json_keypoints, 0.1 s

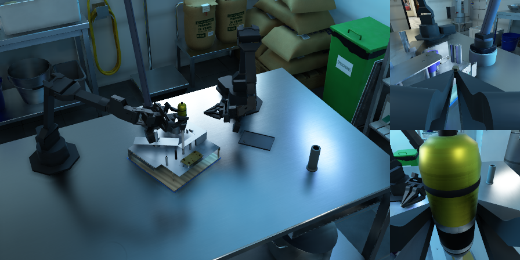R 384 18 286, 1 95 -32, 100 -1 0, 34. L 219 196 135, -47 -86 -20, -86 49 -12, 2. Camera 1635 -504 1308, -71 32 -63, 42 91 -1
{"right": {"points": [382.9, -95.6, 325.4, 356.9, 18.1, 286.4, 410.9, 17.7, 286.6]}, "left": {"points": [275.4, 299.2, 159.7, 210.1, 201.2, 134.0, 228.9, 190.4, 136.6]}}

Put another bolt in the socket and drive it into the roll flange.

{"right": {"points": [360.2, -70.6, 345.4, 334.1, 42.1, 305.1, 383.3, 43.0, 305.7]}, "left": {"points": [275.7, 297.0, 161.9, 213.5, 195.8, 142.6, 231.3, 186.7, 143.4]}}
